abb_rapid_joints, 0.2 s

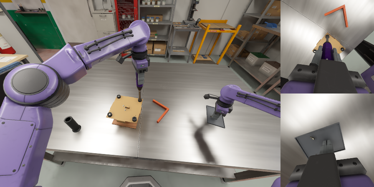R joints 138 70 22 94 -56 -86 162, 463 -497 17, -6 -10 -99, -84 54 0, 3. L joints 121 0 72 54 -16 -116 14, 555 -20 259, 0 -1 -100, -97 -26 0, 34. Torso joints 625. Base. Head -3 45. Camera 130 -4 583, 71 -3 -71, -5 -100 0
T_ROB_R: MoveAbsJ [137.9,69.8,21.8,94.2,-55.7,-86.1,162.1], vmax, fine, tool0;
T_ROB_R: g_MoveTo 2.6;
T_ROB_L: MoveAbsJ [120.9,0.3,71.7,53.8,-15.9,-116.5,13.8], vmax, fine, tool0;
T_ROB_L: g_MoveTo 33.9;
Set_torso [624.8];
Set_base [0.0,0.0,0.0];
Set_head [-2.6,45.1];

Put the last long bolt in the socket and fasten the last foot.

T_ROB_R: MoveAbsJ [138.8,69.6,21.7,94.2,-55.0,-87.1,162.4], vmax, fine, tool0;
T_ROB_R: g_MoveTo 0.0;
T_ROB_L: MoveAbsJ [120.8,-0.3,71.6,52.6,-15.2,-117.4,13.7], vmax, fine, tool0;
T_ROB_L: g_MoveTo 23.6;
Set_base [0.0,0.1,0.0];
Set_head [-2.8,45.1];
